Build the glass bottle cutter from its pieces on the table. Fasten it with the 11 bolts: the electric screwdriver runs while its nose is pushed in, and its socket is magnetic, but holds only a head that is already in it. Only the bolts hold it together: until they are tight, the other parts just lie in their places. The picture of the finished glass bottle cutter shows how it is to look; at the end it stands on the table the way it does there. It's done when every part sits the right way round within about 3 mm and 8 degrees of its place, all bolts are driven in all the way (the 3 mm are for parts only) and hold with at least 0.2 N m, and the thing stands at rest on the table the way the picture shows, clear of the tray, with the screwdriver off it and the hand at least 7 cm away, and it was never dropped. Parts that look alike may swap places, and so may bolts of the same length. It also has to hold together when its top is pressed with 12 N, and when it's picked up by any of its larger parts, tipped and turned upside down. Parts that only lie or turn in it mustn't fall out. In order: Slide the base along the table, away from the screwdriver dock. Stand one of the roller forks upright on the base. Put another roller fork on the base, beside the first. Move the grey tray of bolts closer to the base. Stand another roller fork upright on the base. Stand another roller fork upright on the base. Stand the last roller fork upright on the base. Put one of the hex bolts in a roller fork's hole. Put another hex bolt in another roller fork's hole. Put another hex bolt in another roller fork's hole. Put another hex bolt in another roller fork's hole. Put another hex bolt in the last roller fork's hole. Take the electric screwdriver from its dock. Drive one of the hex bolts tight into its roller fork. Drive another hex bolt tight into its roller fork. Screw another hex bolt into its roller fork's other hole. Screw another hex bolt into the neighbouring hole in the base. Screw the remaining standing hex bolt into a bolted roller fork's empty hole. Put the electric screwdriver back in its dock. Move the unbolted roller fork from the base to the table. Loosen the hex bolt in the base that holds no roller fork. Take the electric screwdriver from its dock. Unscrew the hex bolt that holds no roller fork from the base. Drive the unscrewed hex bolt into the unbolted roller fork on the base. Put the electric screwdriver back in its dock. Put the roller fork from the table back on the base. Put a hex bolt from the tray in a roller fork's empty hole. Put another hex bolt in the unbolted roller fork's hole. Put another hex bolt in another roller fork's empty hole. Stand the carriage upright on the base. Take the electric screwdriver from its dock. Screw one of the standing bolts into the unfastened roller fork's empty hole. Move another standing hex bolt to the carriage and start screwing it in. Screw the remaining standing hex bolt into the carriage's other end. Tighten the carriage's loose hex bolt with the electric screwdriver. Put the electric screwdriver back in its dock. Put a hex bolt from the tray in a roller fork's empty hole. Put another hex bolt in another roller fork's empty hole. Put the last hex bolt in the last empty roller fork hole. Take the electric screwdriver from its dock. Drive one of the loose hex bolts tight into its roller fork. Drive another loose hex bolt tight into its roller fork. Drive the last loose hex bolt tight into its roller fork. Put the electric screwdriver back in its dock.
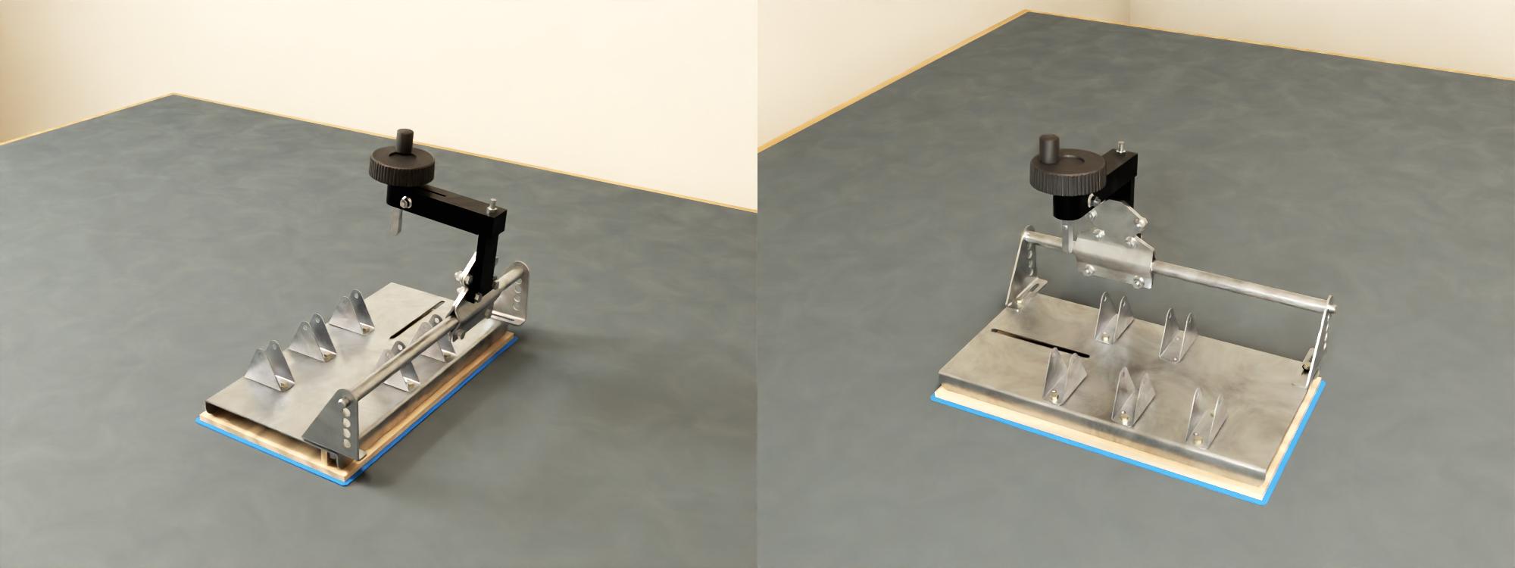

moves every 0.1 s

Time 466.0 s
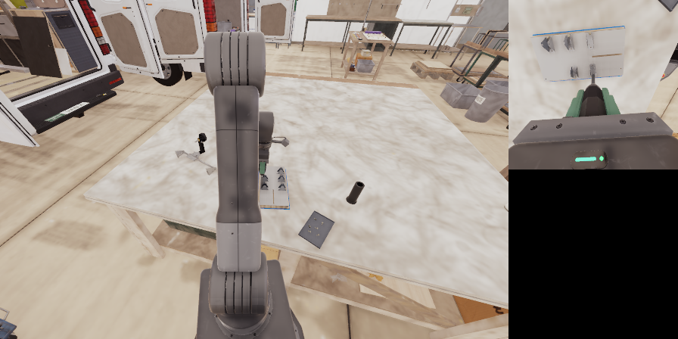C543 R508649407500600500495500400033e492526343

hold
R500502499
hold
hold
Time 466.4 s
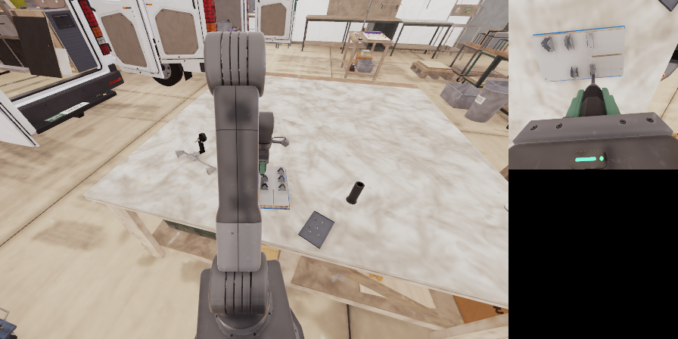C543 R508649407500600500495500400033e491526343

R500500499
R500499499
R500499499
hold
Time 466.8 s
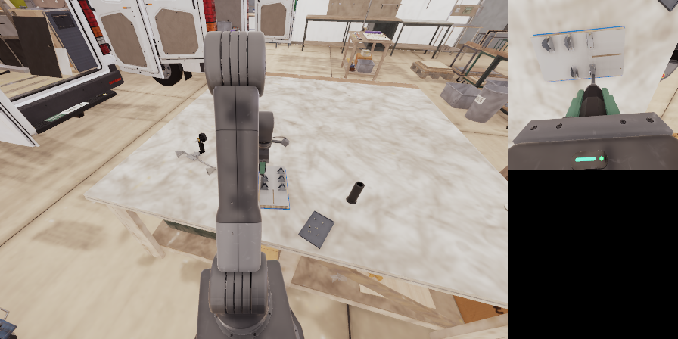C543 R508649407500600500495500400033e491526342

hold
hold
hold
hold
